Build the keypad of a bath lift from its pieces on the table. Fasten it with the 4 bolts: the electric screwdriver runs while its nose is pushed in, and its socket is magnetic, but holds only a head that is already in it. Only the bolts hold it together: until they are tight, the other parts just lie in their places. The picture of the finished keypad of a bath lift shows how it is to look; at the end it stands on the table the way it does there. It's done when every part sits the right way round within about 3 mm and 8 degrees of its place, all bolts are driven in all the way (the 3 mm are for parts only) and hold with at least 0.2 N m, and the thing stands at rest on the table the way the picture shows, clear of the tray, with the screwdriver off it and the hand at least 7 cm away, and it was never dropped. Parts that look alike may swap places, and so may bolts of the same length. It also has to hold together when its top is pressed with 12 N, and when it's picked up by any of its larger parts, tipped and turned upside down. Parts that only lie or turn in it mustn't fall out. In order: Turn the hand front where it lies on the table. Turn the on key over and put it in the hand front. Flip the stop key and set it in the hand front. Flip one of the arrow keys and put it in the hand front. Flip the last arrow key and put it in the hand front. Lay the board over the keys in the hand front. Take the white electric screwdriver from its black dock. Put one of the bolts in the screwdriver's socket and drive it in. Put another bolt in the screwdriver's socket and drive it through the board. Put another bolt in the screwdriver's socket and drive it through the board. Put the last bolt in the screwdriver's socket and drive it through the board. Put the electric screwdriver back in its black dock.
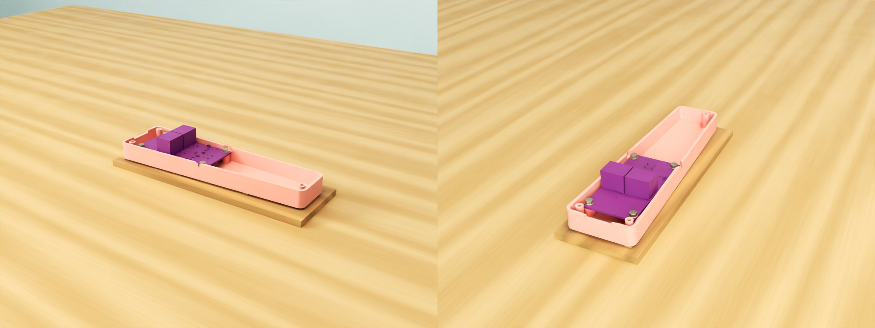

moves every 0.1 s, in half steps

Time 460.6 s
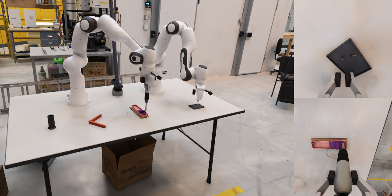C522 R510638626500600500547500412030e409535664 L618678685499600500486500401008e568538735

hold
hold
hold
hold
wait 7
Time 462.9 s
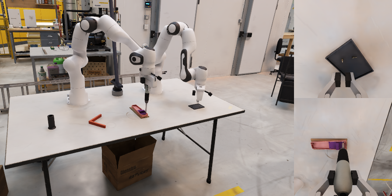C522 R510639626500600500547500412030e409535664 L618681685499600500486500401008e569539734

R500510500 L500538500
R500504500 L500532500
R500504500 L499526502
R500504500 L500516500
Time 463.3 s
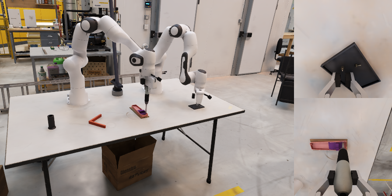C522 R510641626500600501547500412030e410536663 L618688685499600500486500401008e574543731

L500512500
L500506500
L500504500
L500502500
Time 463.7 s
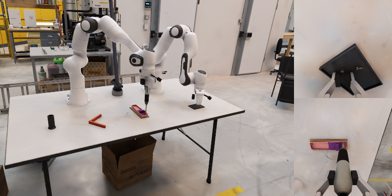C522 R510641626500600500547500412030e410536663 L618689685500600500486500401008e575545730

hold
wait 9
L500502500
hold
hold
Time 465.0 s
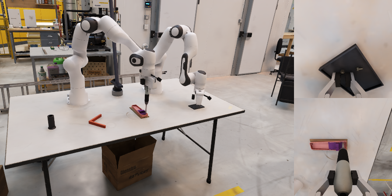C522 R510641626500600500547500412030e410536663 L618689685500600500487500401008e575545730

hold
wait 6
L500500500500500500491
hold
hold
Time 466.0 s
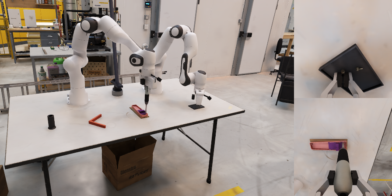C522 R510641626500600500547500412030e410536663 L618689686500600500487500401001e575545730

hold
hold
hold
hold
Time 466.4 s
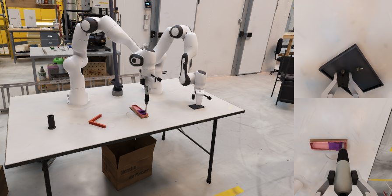C522 R510641626500600500547500412030e410536663 L618689686500600500487500401001e575545730

hold
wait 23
L498498499
L497482498500496500500
L490460494497488501500
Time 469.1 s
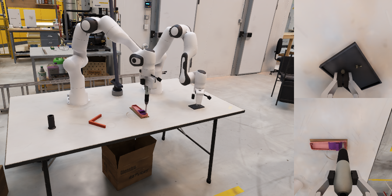C522 R510641626500600500547500412030e410536663 L617687685500600500489500401002e574544730

L473436487494474506500
L456426481494460510500
L446436477498450515500
L443456475501444519500
